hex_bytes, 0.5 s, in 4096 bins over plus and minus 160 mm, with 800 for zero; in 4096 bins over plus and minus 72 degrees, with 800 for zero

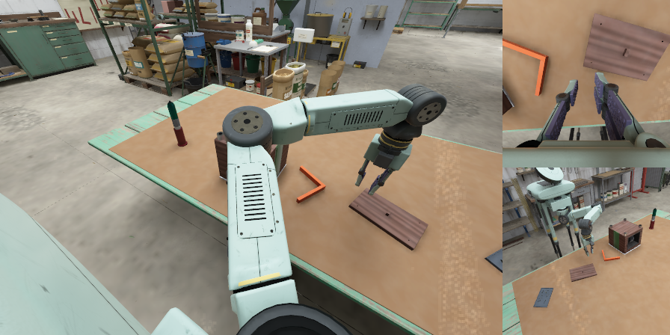R 347 421 383, -1 100 0, 79 1 -61, 28. Base. Head 31 43. Camera 555, 0 68 73, 100 0 0

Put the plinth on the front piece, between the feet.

9EAC4AA4A7F9805934C39800800800800800
